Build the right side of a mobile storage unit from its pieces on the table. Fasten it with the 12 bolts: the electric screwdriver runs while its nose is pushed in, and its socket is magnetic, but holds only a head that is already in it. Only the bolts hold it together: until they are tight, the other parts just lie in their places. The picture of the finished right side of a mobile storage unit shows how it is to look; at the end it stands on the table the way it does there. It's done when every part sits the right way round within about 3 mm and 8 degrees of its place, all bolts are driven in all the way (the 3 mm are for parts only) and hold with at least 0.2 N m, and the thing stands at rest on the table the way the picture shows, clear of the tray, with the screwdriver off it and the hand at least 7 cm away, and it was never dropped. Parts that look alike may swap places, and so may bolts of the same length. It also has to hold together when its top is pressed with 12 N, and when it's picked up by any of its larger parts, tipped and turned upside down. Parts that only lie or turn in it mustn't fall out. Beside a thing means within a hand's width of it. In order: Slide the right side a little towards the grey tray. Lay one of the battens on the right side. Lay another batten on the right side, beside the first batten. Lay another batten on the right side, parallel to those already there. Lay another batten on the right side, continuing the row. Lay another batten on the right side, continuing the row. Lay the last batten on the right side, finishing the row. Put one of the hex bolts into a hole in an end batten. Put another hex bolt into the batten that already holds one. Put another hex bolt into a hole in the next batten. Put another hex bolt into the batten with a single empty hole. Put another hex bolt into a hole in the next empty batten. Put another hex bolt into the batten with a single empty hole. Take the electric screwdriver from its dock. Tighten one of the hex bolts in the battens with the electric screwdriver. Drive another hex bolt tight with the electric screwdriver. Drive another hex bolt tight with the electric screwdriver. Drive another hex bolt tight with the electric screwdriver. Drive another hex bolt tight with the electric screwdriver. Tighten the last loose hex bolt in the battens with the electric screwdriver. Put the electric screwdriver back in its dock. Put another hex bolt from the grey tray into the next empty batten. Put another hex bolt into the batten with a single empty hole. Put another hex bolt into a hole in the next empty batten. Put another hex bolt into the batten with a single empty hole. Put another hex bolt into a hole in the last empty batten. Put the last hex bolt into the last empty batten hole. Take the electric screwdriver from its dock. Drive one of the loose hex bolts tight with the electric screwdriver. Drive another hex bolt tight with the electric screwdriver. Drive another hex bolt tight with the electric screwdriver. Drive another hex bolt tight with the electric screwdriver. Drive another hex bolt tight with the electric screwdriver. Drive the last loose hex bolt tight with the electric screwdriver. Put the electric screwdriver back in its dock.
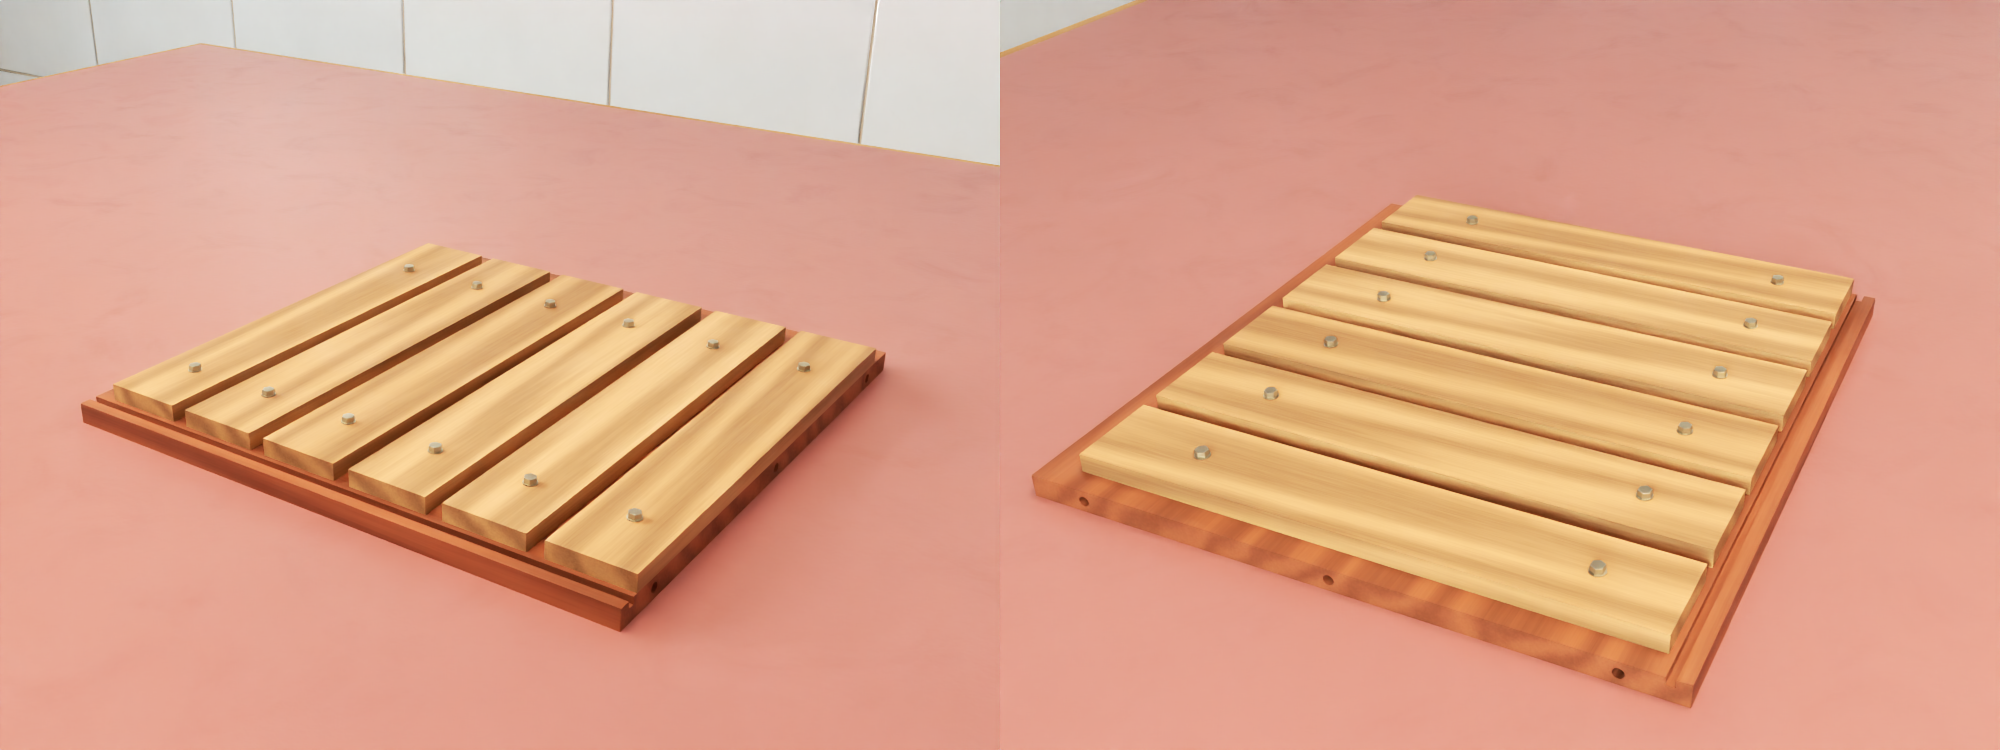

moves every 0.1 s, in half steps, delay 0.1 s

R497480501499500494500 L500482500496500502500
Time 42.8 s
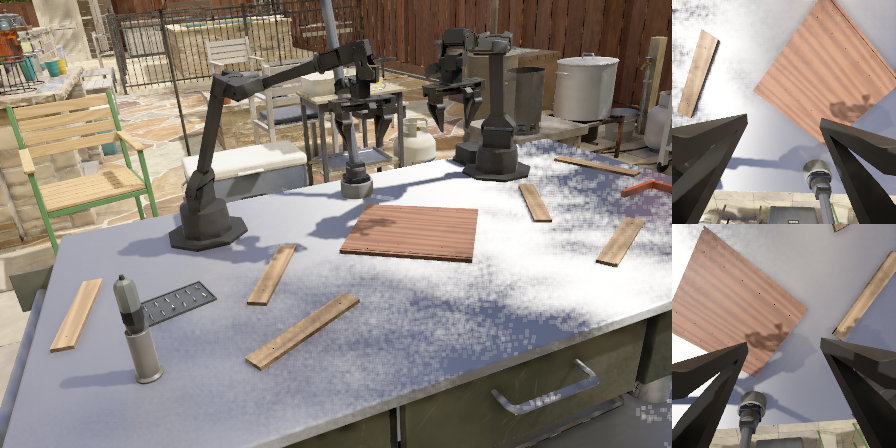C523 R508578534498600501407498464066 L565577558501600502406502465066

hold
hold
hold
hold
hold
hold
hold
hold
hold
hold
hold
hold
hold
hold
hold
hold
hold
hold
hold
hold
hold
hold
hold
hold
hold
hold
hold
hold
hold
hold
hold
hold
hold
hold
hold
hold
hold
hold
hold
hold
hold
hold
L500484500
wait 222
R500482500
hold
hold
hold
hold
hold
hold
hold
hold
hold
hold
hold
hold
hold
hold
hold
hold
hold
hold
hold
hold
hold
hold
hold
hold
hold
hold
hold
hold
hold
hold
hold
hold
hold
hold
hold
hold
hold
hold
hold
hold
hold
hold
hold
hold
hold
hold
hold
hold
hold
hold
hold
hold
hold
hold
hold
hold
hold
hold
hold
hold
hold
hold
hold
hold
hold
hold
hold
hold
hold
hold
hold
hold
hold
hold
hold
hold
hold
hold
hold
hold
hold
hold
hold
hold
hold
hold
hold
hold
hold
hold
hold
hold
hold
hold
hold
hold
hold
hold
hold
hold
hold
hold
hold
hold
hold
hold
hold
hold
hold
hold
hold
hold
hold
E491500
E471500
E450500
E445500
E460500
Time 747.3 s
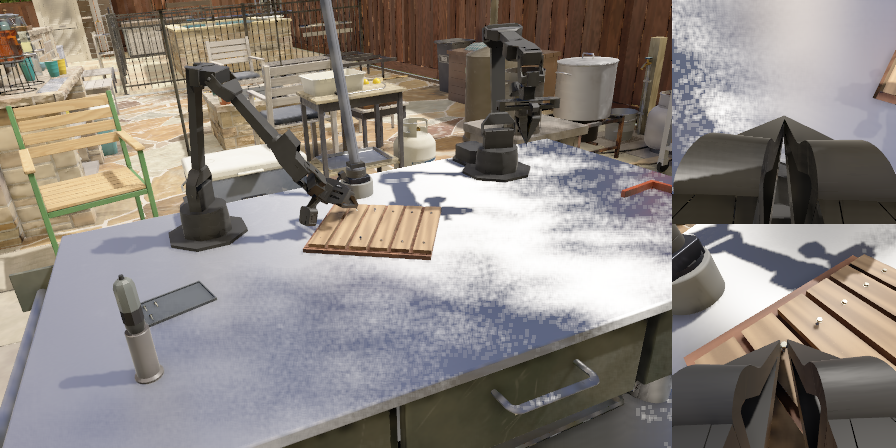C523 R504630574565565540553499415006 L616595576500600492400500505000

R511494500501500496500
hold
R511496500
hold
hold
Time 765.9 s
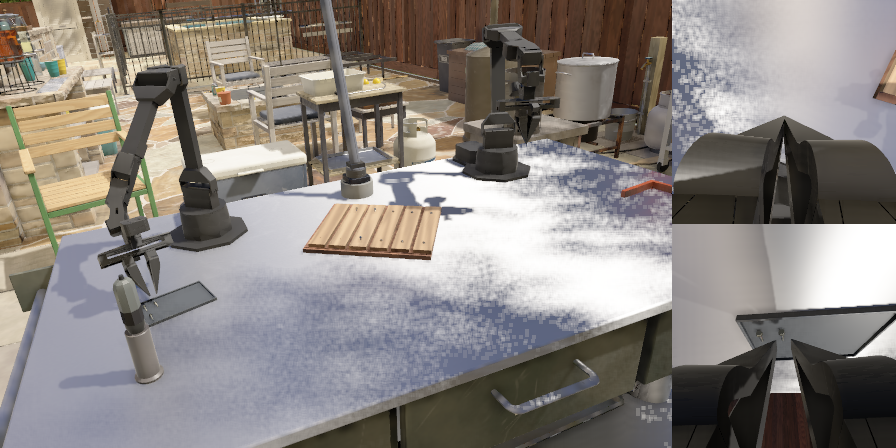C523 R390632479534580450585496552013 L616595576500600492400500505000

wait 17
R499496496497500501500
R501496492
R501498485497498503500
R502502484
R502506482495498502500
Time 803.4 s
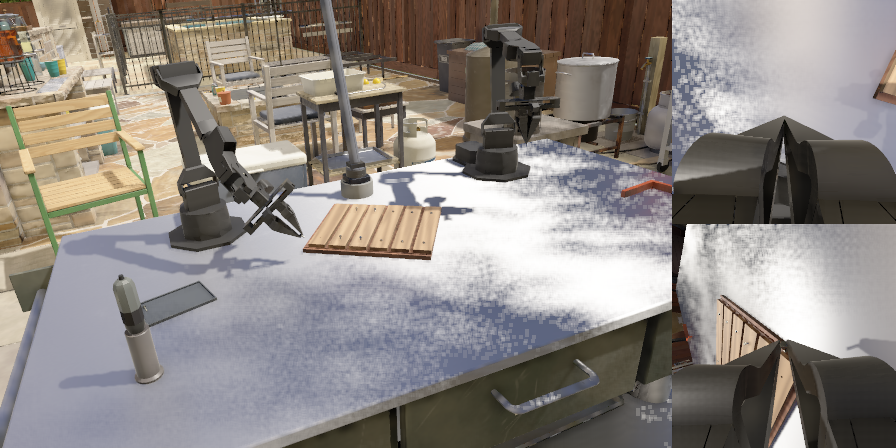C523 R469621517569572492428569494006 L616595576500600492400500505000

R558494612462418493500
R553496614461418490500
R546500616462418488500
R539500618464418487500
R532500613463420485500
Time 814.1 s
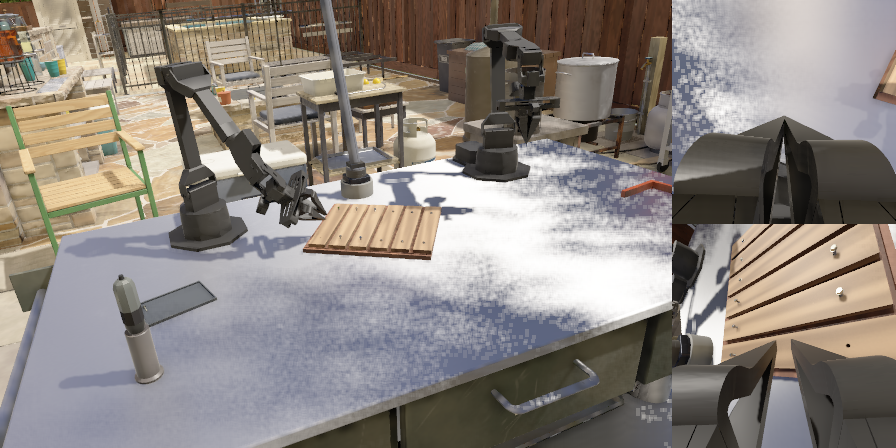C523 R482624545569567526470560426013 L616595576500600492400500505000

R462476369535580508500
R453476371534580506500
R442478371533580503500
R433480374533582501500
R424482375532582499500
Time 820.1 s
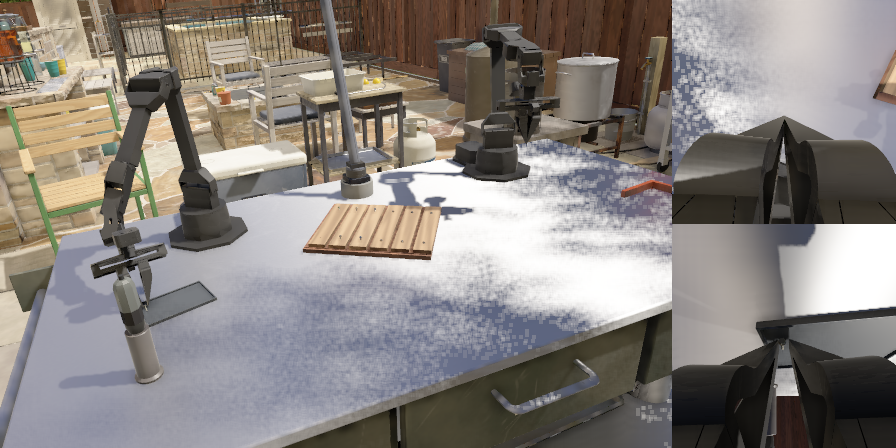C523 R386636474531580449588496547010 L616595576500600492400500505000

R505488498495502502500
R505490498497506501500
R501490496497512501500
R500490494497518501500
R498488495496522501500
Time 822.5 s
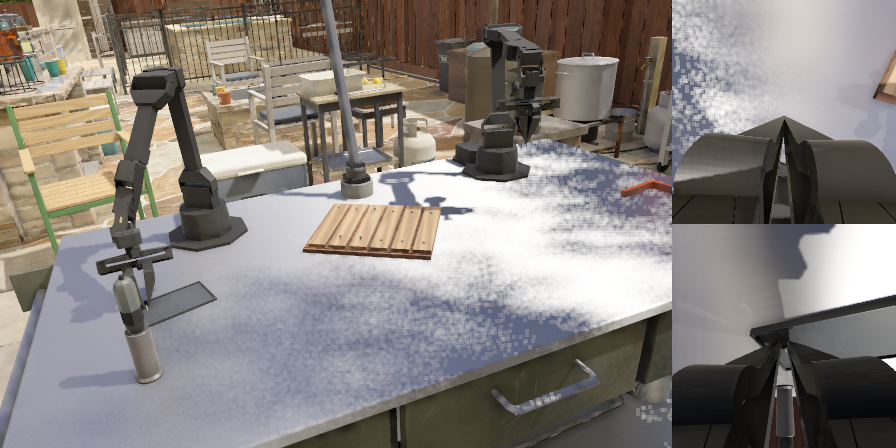C523 R386637475521580444595496530006 L616595576500600492400500505000

R499454485
R497446484
R495444485
R494450487
R494456487
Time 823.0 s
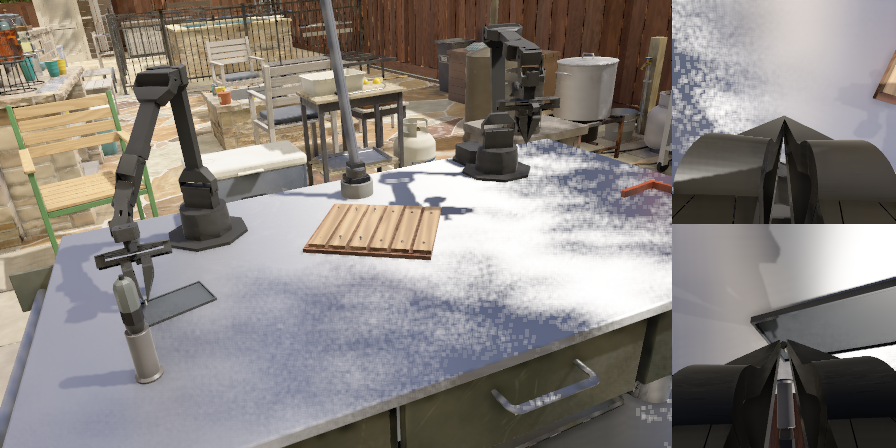C523 R386632475522580445595495529006 L616595576500600492400500505000

hold
hold
hold
hold
hold
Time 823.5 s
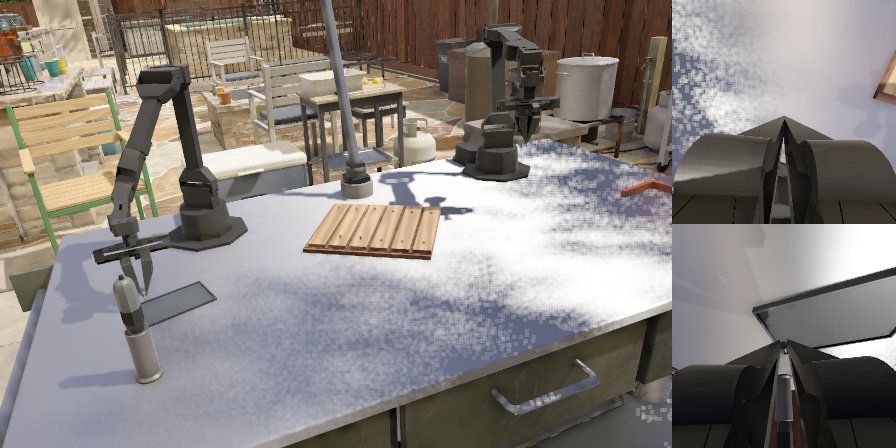C523 R387630475522580445595495531006 L616595576500600492400500505000

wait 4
R498478489492498504500
R504480495492492506500
R521480501489476513500
R539480510486458521500
R560480517481442529500
R571478521475430534500
R579474524472424537500
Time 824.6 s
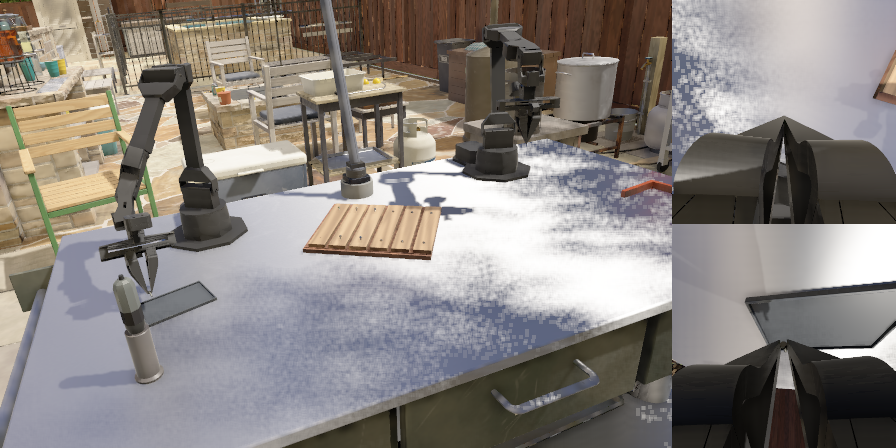C523 R391629476525580445588506548006 L616595576500600492400500505000

R582474525470422536500
R585474524468420535500
R586476522468420535500
R584476520467420533500
R586478516465420532500
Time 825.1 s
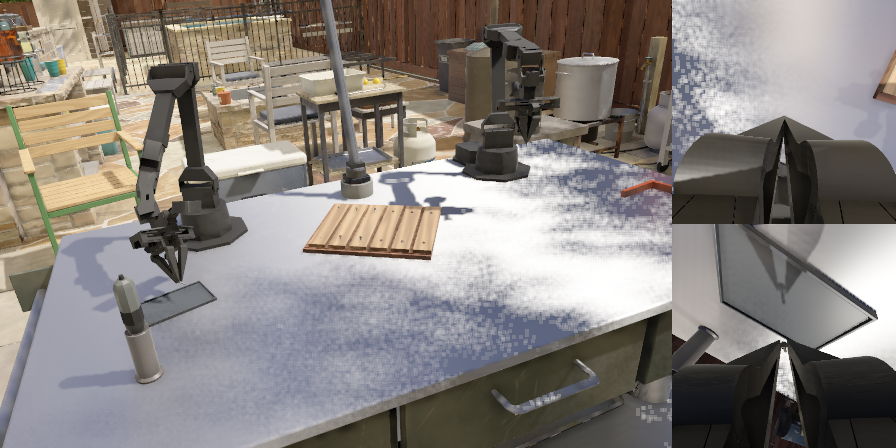C523 R406626481535577447545536582006 L616595576500600492400500505000

R588478516464420530500
R589480517462420529500
R590480522463420527500
R589480523461420526500
R590482528459420526500
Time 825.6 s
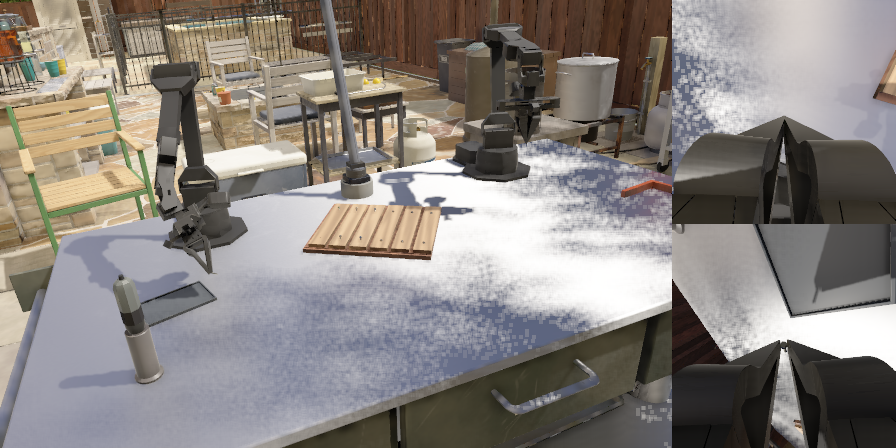C523 R423624485547574452486559579006 L616595576500600492400500505000

R590482532458420523500
R592482539457420521500
R592482546457420519500
R591484549455420518500
R589484555456420516500
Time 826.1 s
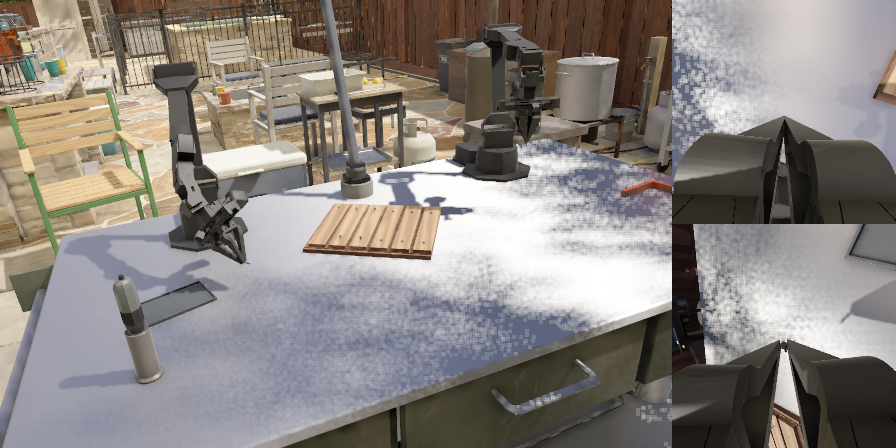C523 R440622492558572462440570539006 L616595576500600492400500505000

R584486557455422514500
R580488561454422511500
R577492564452422510500
R574494567452420508500
R570496572453420507500
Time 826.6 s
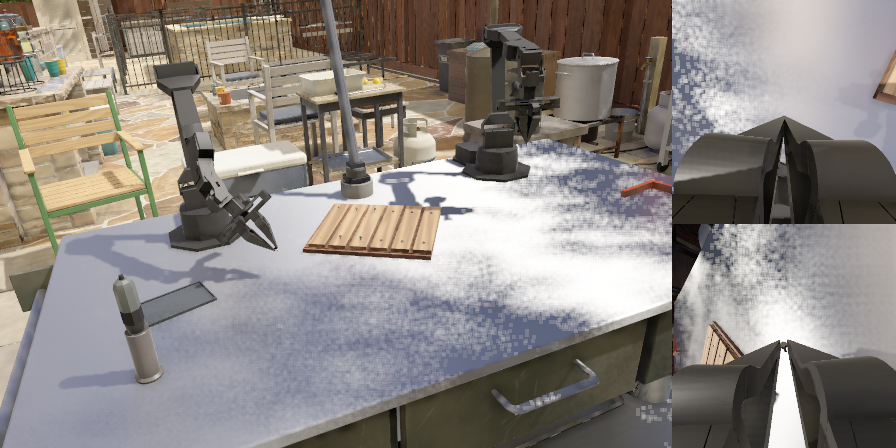C523 R456622503568569476427564478006 L616595576500600492400500505000

R565498574454422505500
R560498577454422503500
R557498578453424502500
R552498580451424500500
R548500581450424497500
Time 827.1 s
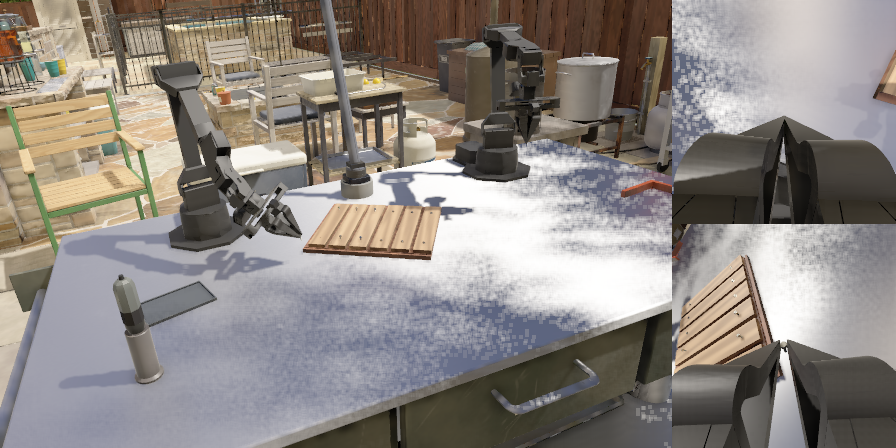C523 R469622517573567492452544424006 L616595576500600492400500505000

R541502581451426495500
R534504576451430493500
R526510563460440492500
R518520545469456493500
R512524526480474495500
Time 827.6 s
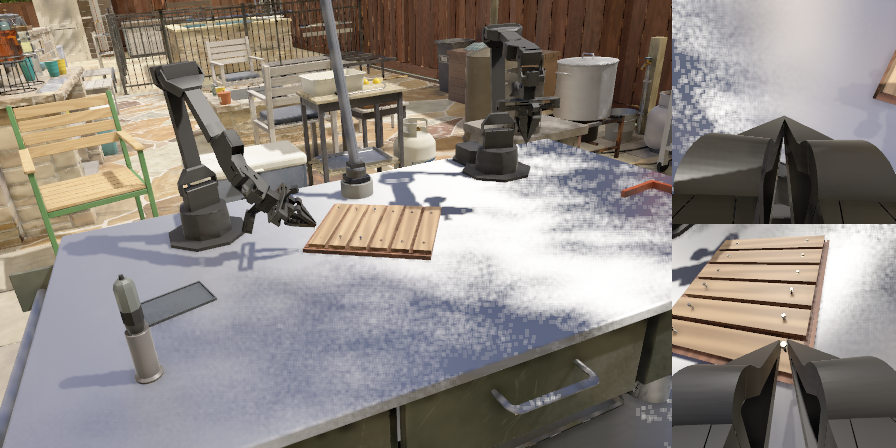C523 R476623532575566507499512401006 L616595576500600492400500505000

R508526513
R506522506496496499500
R503514503
hold
hold
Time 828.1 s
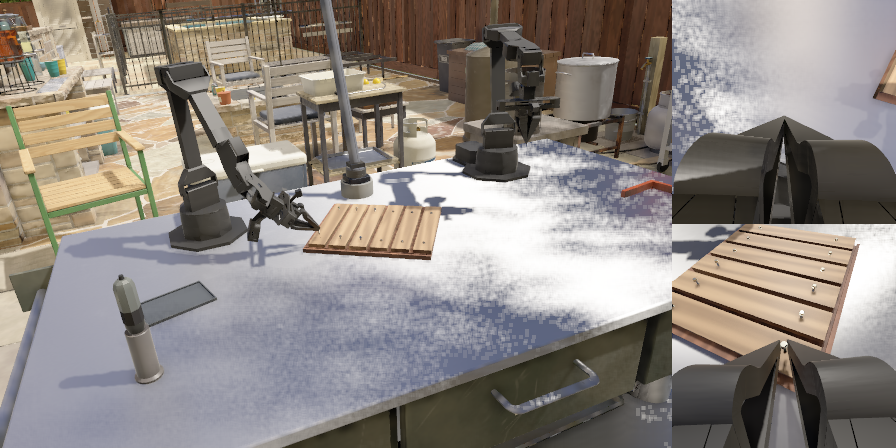C523 R478628535575565510510504401006 L616595576500600492400500505000

hold
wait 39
R504496499
R507496498501500498500
R510496495503500499500
R510498495504502499500
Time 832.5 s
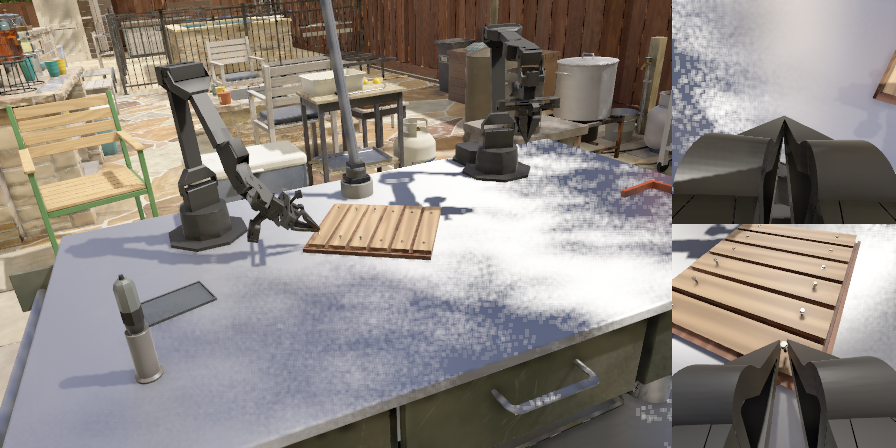C523 R478628535575566510510504401006 L616595576500600492400500505000

R510500495506502502500
R508502494
R508504496502500501500
R508502496
R508502496
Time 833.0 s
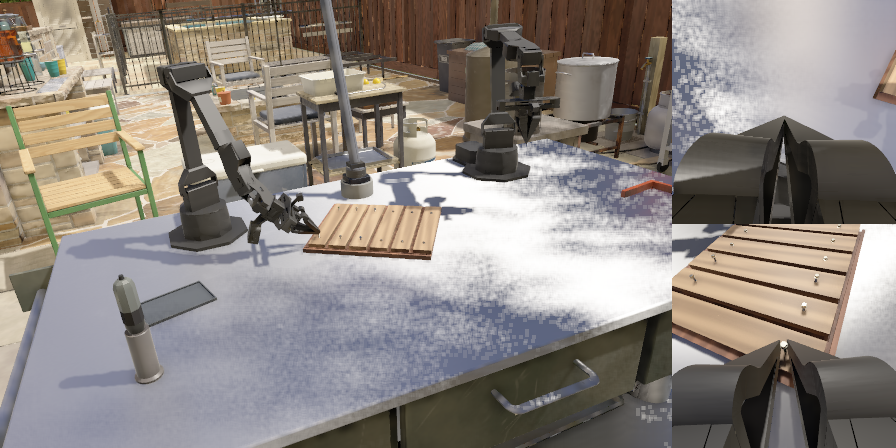C523 R478630536573567512509508401006 L616595576500600492400500505000

R508500494
R511500493498498499500
hold
hold
R511494493497498497500
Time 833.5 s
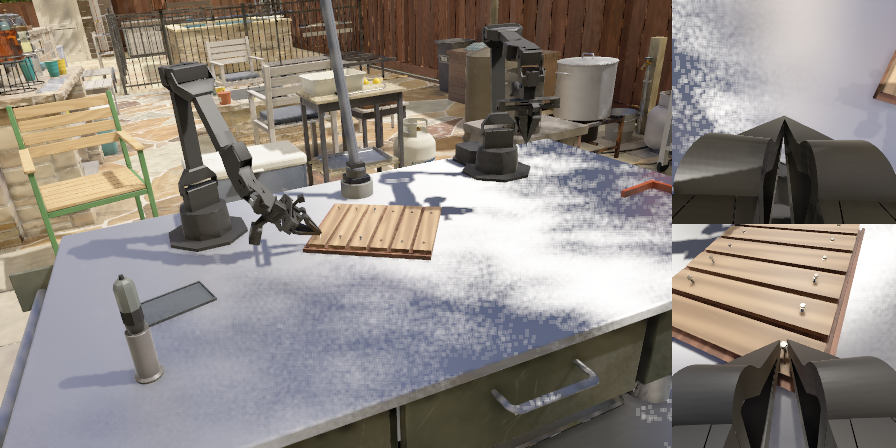C523 R478631535574566512508509401006 L616595576500600492400500505000

hold
hold
hold
hold
hold
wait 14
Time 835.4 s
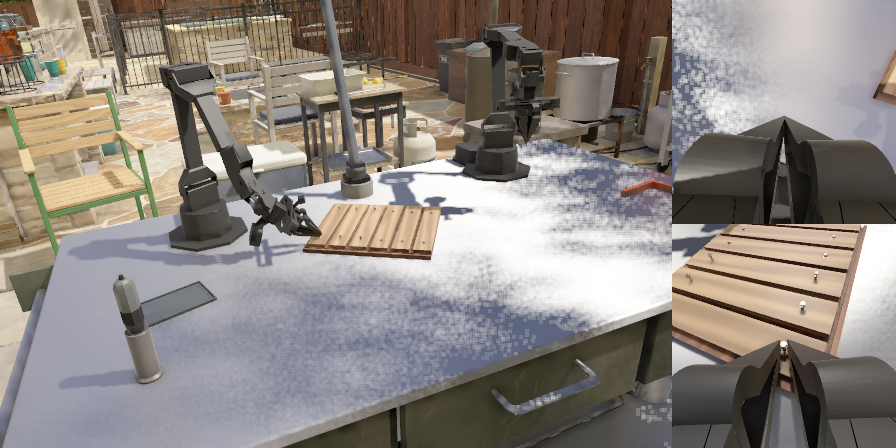C523 R479631535573567513509509401006 L616595576500600492400500505000

hold
hold
hold
hold
hold
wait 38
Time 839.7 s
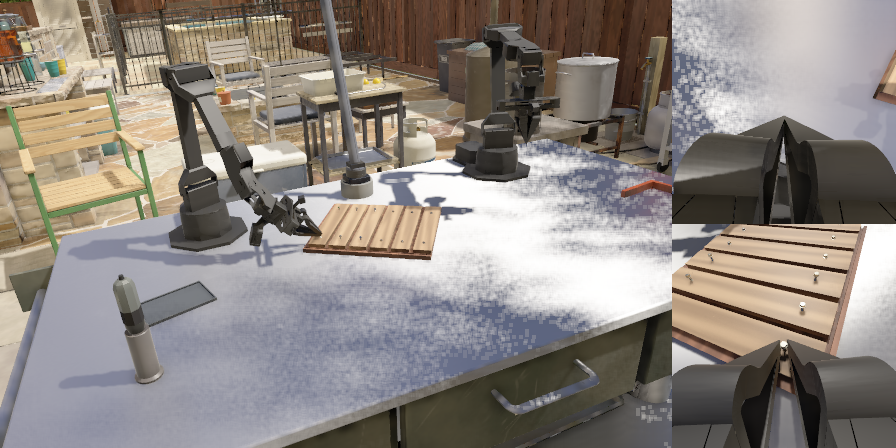C523 R479631535573567513509509401006 L616595576500600492400500505000

hold
hold
hold
hold
hold
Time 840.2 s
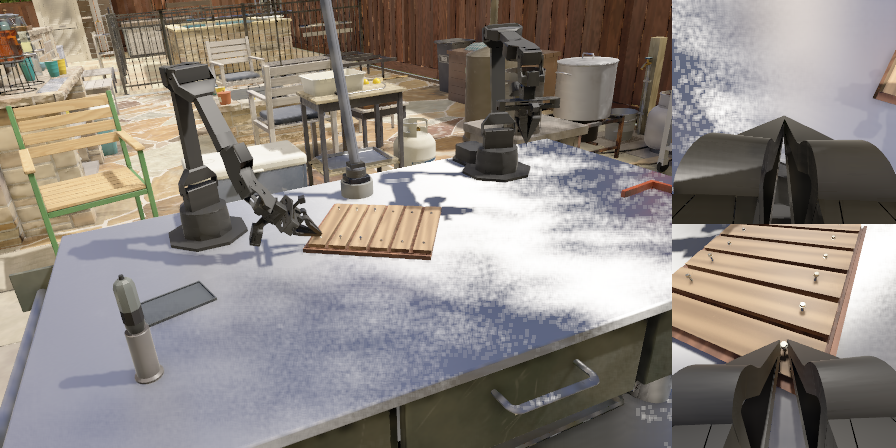C523 R479631535573567513509509401006 L616595576500600492400500505000

hold
hold
hold
hold
hold
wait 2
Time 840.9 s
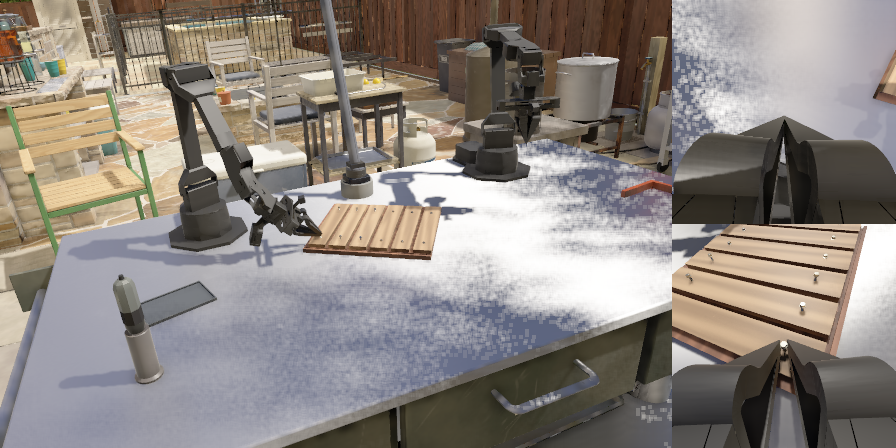C523 R479631535573567513509509401006 L616595576500600492400500505000

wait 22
R508490494498500495514
R508490494498500495507
hold
hold
hold
R504488495
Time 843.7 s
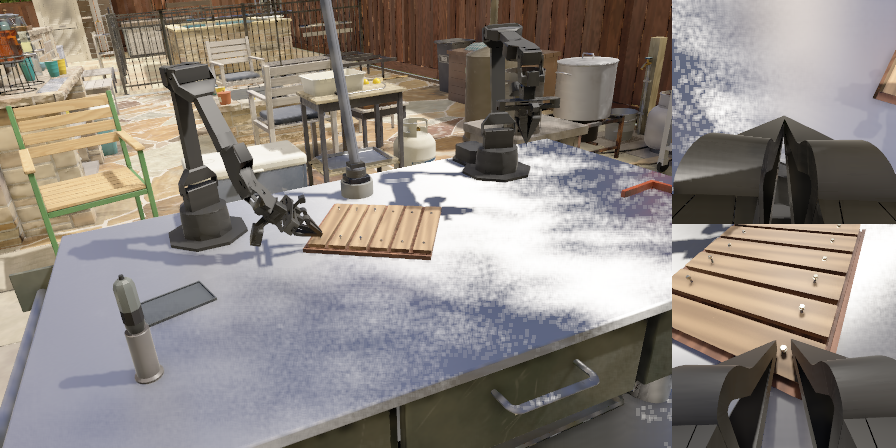C523 R479631535574566513509509401013 L616595576500600492400500505000

R500480494
R493468489
R483450481498506495540
R467434469494512492540
R446426460491522488538
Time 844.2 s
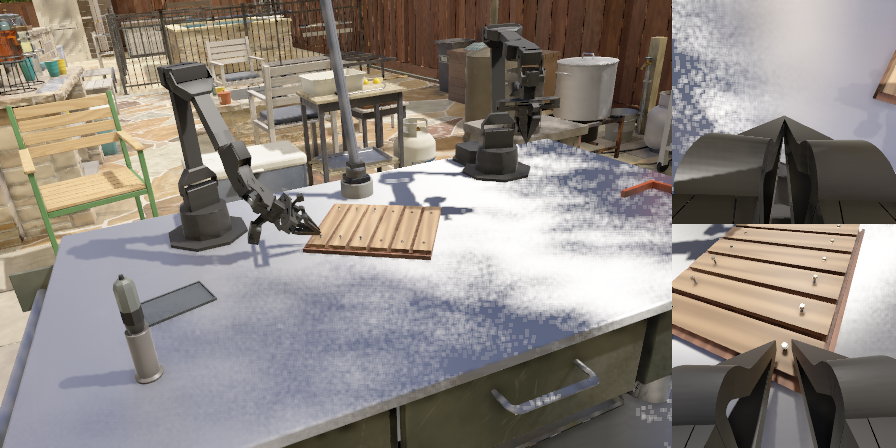C523 R478629535574566513509510401018 L616595576500600492400500505000

R421424453488532487500
R406424449485540484500
R398422447478548484500
R396418446474550482500
R397414444469552485500
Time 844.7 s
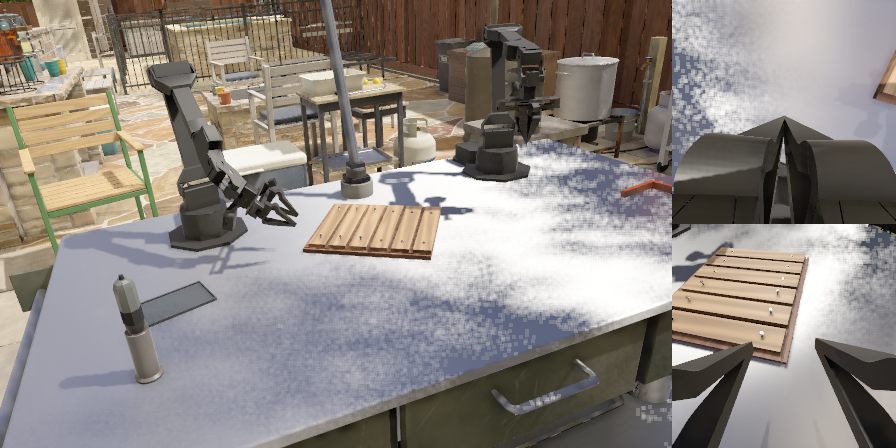C523 R463615525580560491488502401056 L616595576500600492400500505000

R398412442469552487500
R399412438469554491500
R398412434472552494500
R397412425479548499500
R399412413489542502500
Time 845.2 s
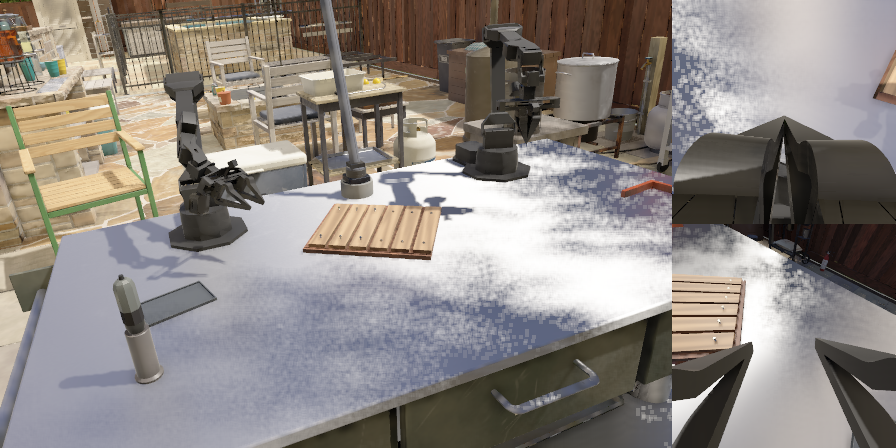C523 R443599514574548453453486413056 L616595576500600492400500505000

R403416397501536503500
R411430387513528500500
R419448377522520499500
R425464371524512498500
R433480368524508498500
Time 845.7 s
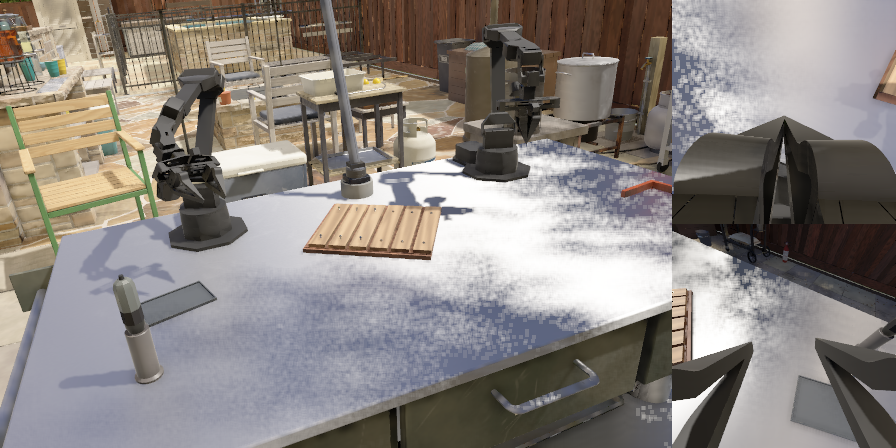C523 R426587498561550438435487425056 L616595576500600492400500505000

R438490365522504499500
R441496362519502500500
R444498361516502502500
R442500360512502502500
R441500362508502503500
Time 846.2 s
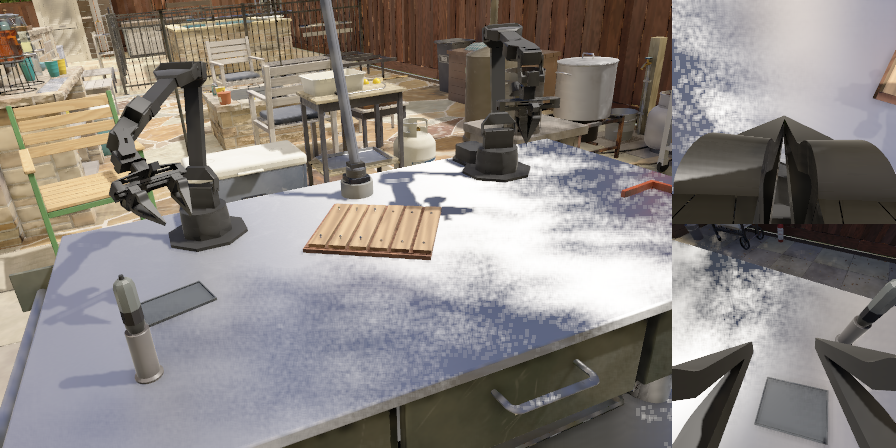C523 R413587470559561447432502427056 L616595576500600492400500505000

R438502363505502504500
R438502365503504503500
R441502368499504504500
R447502375496504505500
R464506392
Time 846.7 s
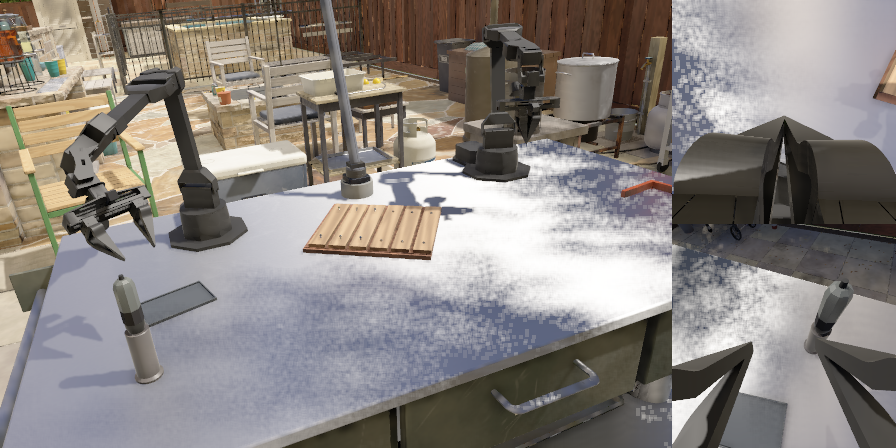C523 R403591444557566451431506428056 L616595576500600492400500505000

R483508411494502504500
R502508435
R517504453
R520498469493498502500
R514490478
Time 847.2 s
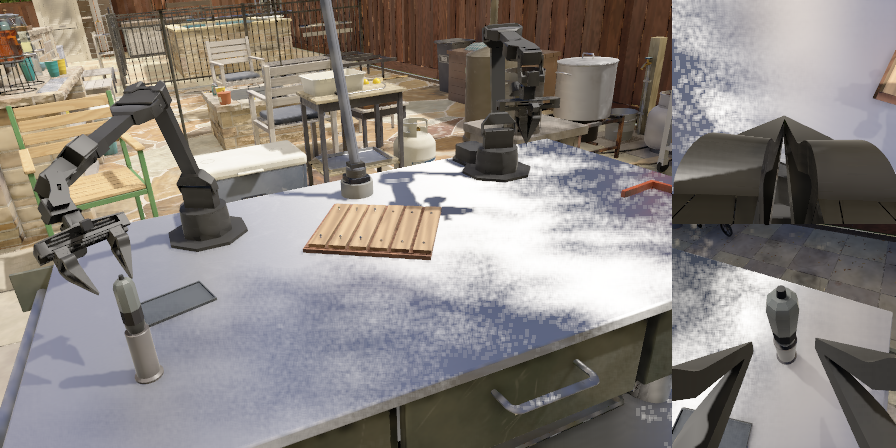C523 R398596429555567450430505429056 L616595576500600492400500505000

hold
hold
hold
hold
hold
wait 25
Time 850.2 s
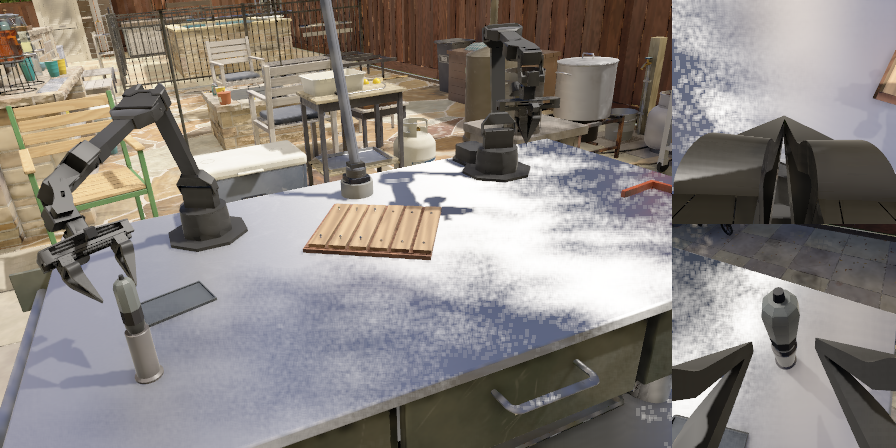C523 R400599427555567450430505428056 L616595576500600492400500505000

R503476492
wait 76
R505478493
R506480489
R512488485
R520498480
R528506474494500500500
R532512471
R532512471494500500500
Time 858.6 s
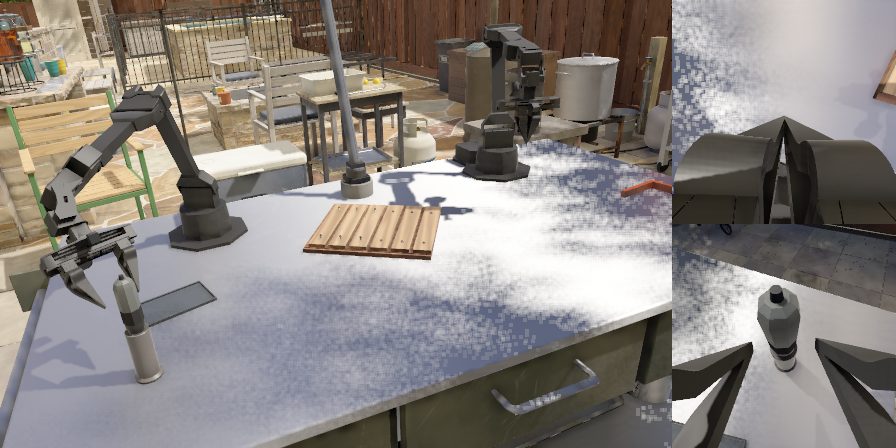C523 R402602425555567450430505429056 L616595576500600492400500505000

R529508472
R524500475
R519492477494500500500
R514486479
hold
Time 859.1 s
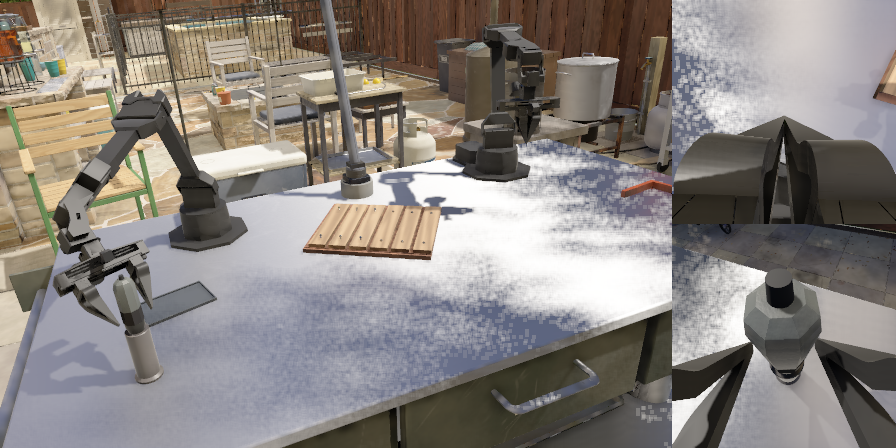C523 R406607422555567451430505429056 L616595576500600492400500505000

R505478487
R504476489
hold
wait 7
R504474489494502500460
R504474489494502500460
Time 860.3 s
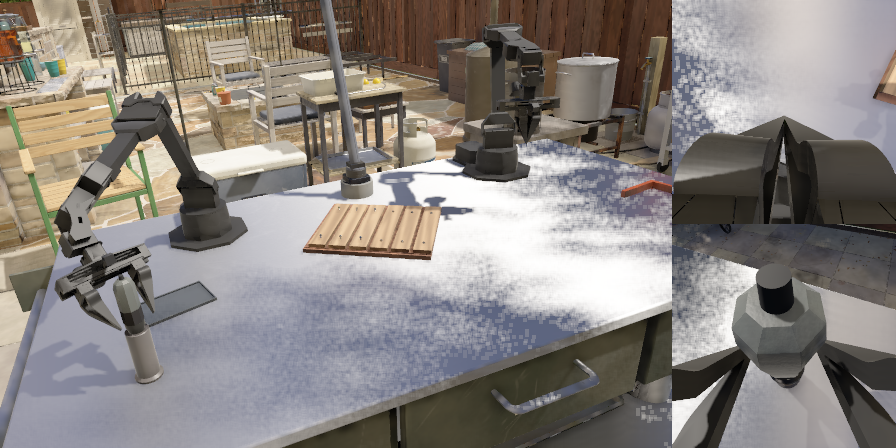C523 R407609421555567451430505429056 L616595576500600492400500505000

R505474491494502500460
R505474491494500500460
R505474491494500500463
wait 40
R505470491 L494492492
R505464491 L488492487496504501500
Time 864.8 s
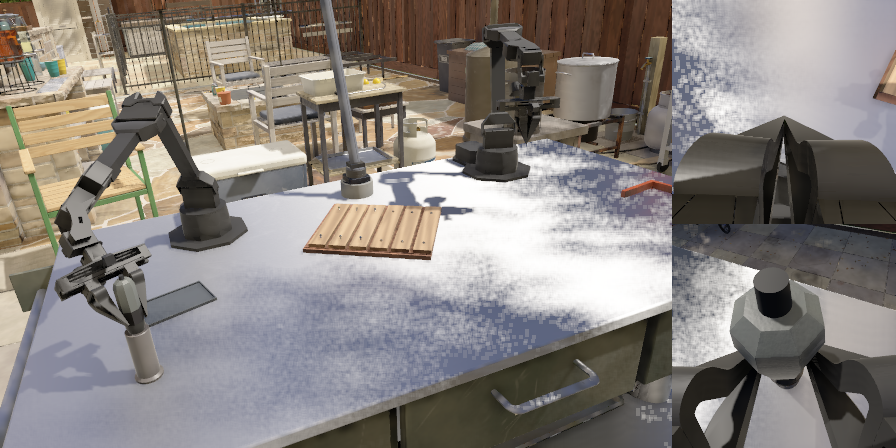C523 R407609421555567450430505429031 L616595576500600492400500505000

R506452489492500499500 L467496473496510501500
R505440491 L442500456496520501500
R505418491490500499500 L412504439494528500500
R505394493487500500500 L389510431493534502500
R504366495485498501500 L376514430491534501500
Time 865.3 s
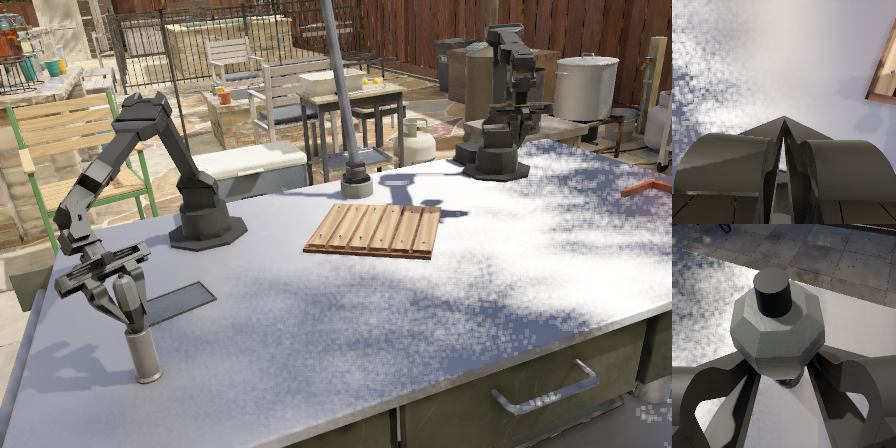C523 R407607421555568452430507429031 L608597571499600493401500515000

R507342498 L369516434490534503500
R510330501 L366518435490532503500
R511332506483498500500 L366520435490530505500
R523350519485494501500 L365524433490528505500
R537372534489490500500 L362524434489524507500
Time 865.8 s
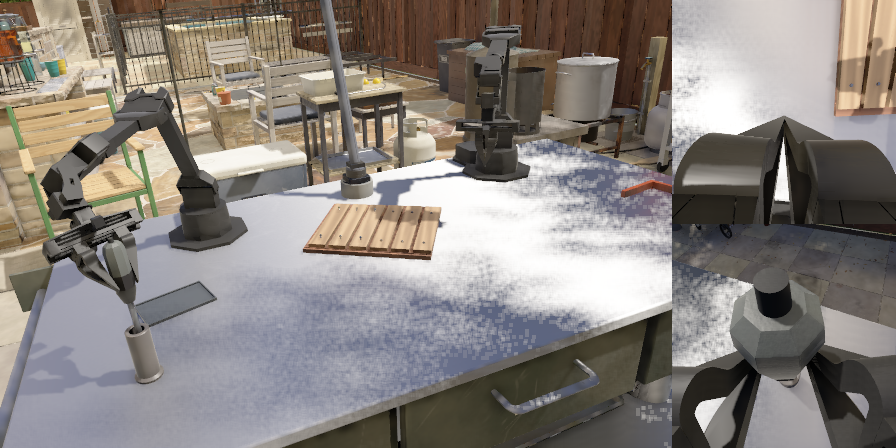C523 R408592422555568452430507429031 L586603561497600491406500535000

R558398557491486501500 L362526434489524507500
R582418580492480497500 L363526436489522507500
R602440600492476497500 L367528440487520508500
R607456611492474497500 L366532441486518510500
R606464614492474497500 L365534443486518510500
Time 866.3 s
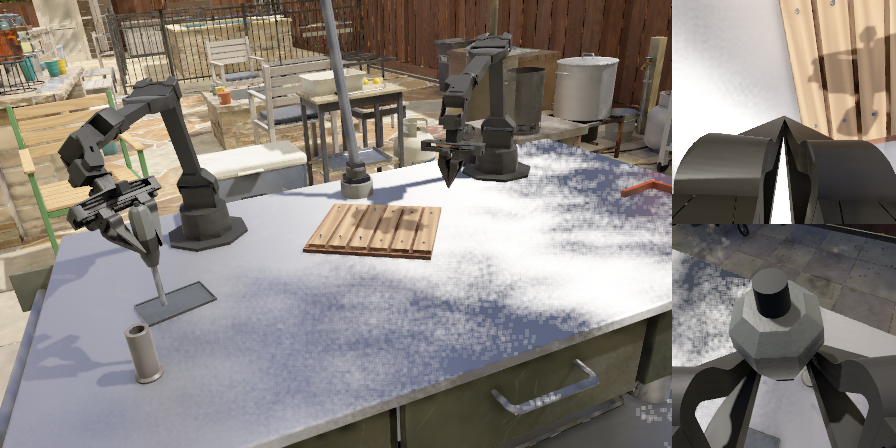C523 R419582434560568459438507422031 L559613548493599487414500551000

R602468613492474499500 L365538443485516512500
R600472612490472499500 L374538449485514512500
R597476613491472497500 L385538454485512512500
R596480613491470497500 L410536466488508510500
R593482614491470497500 L439536476
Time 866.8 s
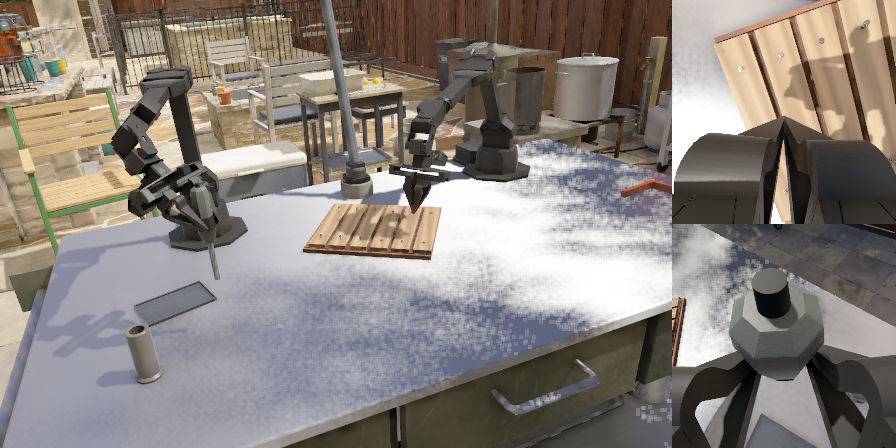C523 R436583453566568470452508413031 L538623540487598483419500559000

R591482613491470497500 L466528483494502506500
R590482615491468497500 L481516487
R590484615491468495500 L486502491
R589486619491466495500
R588490621491464495500
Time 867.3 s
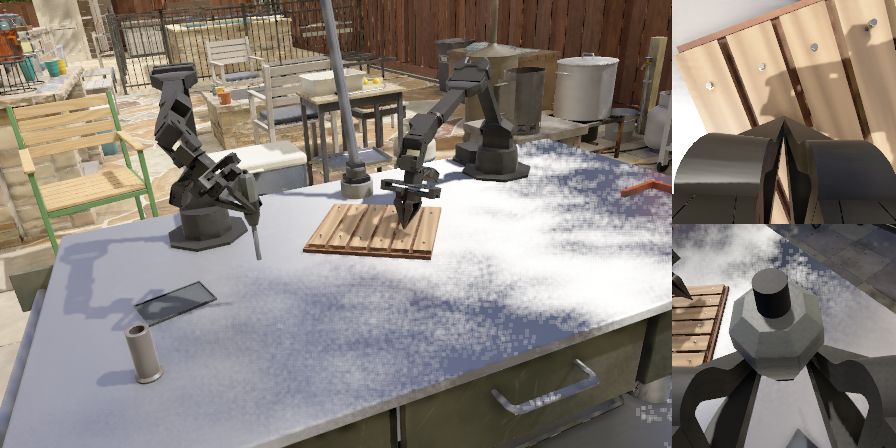C523 R455586477572568485474507404031 L531632537485597481420500561000

R583492623491464495500 L492486497
R578496626491462495500
R573498628492462493500
R568500631494460494500
R565500632494460494500
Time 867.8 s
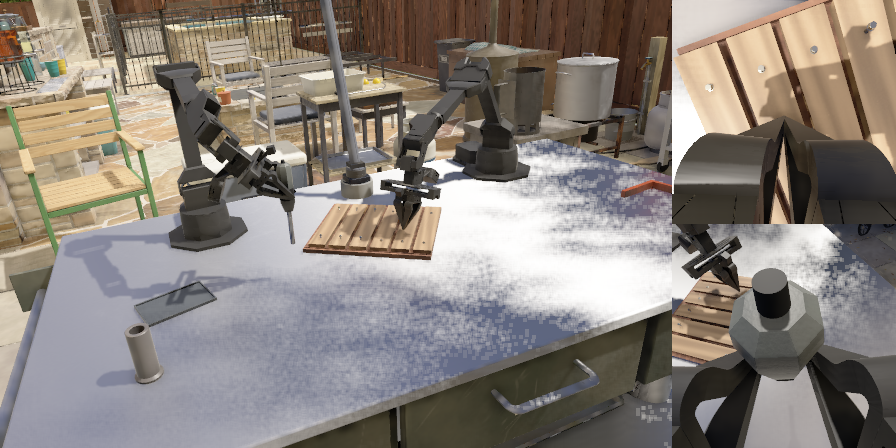C523 R470590502574567503499505400031 L531632537485597481420500561000

R561502632494458494500
R555504632494458494500
R547504625494458494500
R537506617496462492500
R528508595498470493500
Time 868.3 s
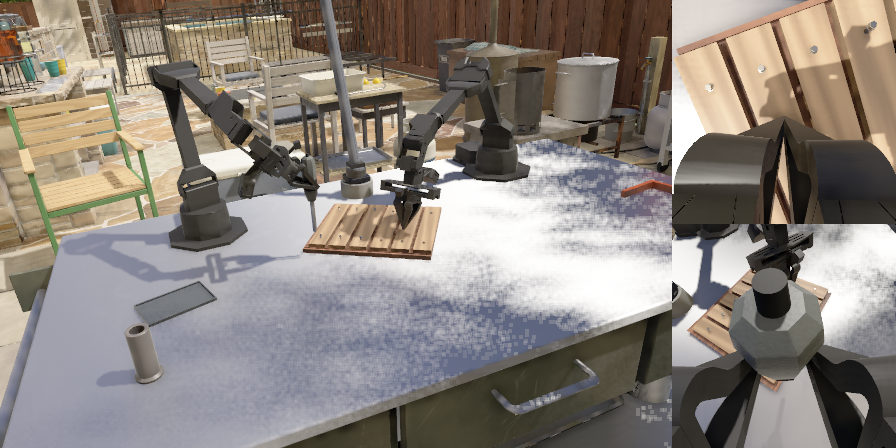C523 R481594527570567523528504404031 L531632537485597481420500561000

R521512567498480495500
R512510538
R507508515
R505502504499500496500
R504498499
